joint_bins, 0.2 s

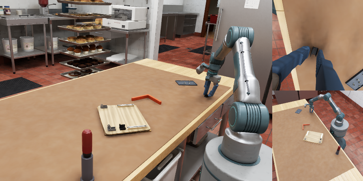R joints 58 41 84 7 50 46, 395 -543 23, 12 -3 -99, 95 -30 12, 25. Torso joints 6. Base. Camera -102 1007 609, 53 -77 -36, -81 -59 7

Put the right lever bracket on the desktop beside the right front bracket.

128 129 129 128 126 128 71 128 128 128 128
